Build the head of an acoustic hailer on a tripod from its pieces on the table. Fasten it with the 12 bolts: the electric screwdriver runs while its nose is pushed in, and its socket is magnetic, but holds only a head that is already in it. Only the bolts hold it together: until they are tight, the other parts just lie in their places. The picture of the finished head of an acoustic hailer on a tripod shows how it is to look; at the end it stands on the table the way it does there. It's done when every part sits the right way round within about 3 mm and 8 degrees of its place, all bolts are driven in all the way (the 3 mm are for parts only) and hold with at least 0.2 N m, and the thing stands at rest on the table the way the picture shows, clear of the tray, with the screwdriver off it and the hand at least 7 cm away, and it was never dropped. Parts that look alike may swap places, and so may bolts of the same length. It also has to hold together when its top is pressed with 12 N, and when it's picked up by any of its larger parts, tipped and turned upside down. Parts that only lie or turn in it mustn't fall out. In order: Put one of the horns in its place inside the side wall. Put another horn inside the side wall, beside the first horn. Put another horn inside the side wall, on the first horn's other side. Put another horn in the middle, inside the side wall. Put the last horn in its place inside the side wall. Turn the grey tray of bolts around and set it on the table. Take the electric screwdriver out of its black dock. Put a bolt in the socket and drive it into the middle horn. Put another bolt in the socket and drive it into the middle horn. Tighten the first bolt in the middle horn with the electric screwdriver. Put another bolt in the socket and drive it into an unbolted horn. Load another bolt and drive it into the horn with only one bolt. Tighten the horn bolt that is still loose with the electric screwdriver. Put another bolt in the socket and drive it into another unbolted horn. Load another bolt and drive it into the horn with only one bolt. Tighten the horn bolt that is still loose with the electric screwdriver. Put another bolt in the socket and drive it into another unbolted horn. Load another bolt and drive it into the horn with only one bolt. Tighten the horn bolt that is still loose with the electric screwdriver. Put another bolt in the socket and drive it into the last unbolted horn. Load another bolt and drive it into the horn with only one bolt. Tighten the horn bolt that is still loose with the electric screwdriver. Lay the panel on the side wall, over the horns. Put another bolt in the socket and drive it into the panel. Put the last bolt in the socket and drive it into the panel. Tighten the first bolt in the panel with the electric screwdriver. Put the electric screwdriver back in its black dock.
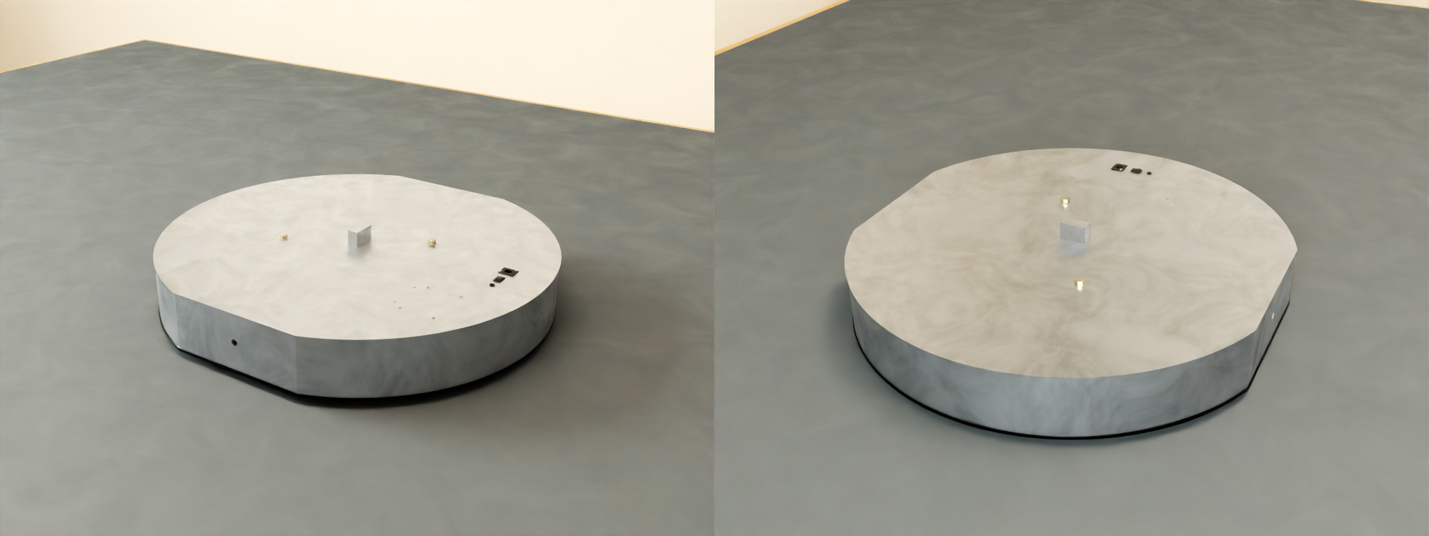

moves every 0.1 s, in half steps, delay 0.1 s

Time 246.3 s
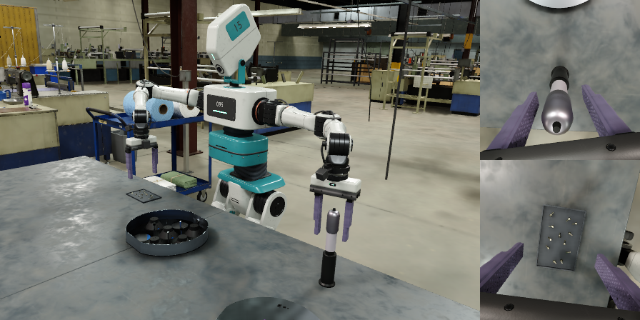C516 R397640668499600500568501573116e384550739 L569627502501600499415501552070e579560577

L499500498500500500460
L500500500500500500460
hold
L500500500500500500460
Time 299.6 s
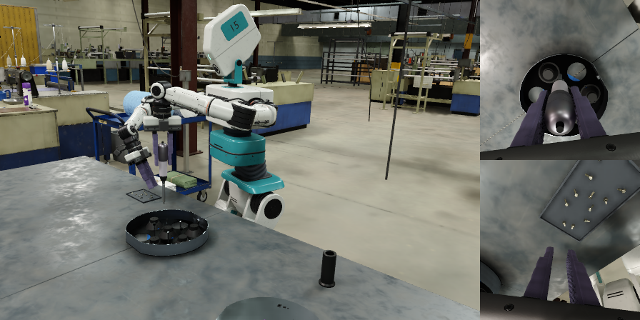C516 R408649660536593491518502598025e391566737 L435603585500600500595500532036e506552566

R457508553502430538490 L503530435
R460510547498426532500 L502544457
R463512543496424528496 L501552478
R465512539491424524500 L502544492
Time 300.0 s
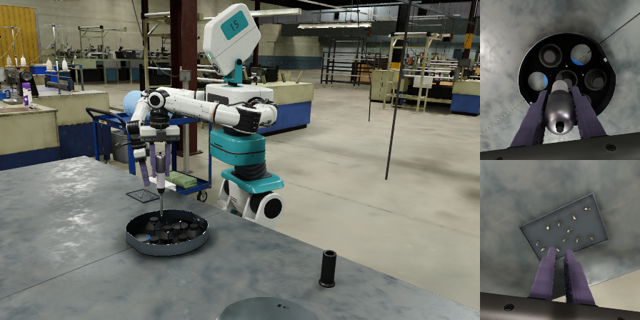C516 R399651671511599503463501593011e391561740 L436612575500600499595500532036e509556565

R468514536487424522500e499488545 L502530499
R471516529488434519500 L499514503
R478520522489446513500 L501504502
R487526517491464508500
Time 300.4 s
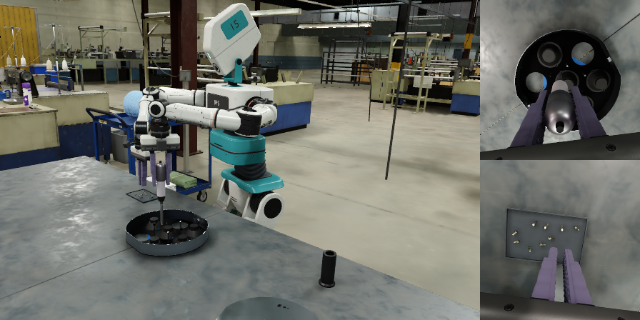C516 R392655678497600496422500563011e391560749 L436617575500600499595500532036e510558564

R493530511493480504503
R496524505497490502500
R498518501
R500510500
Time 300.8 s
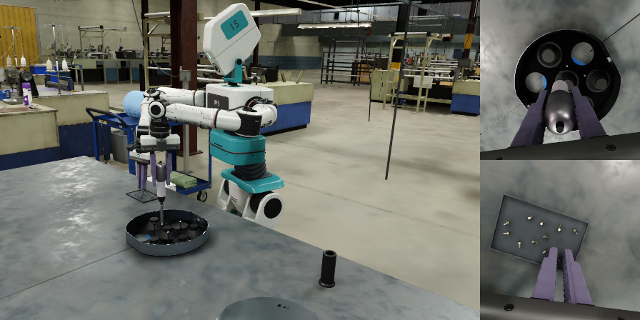C516 R391660679496600492416501555014e391562752 L436617575500600499595500532036e510558564

R502504499500500500496
hold
hold
R501498502500502500505
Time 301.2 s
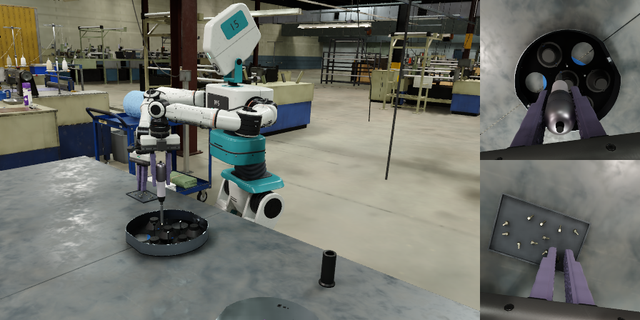C516 R391661679496600492416501555009e391563752 L436617575500600499595500532036e510558564

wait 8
R500500500
hold
hold
hold
hold
hold
hold
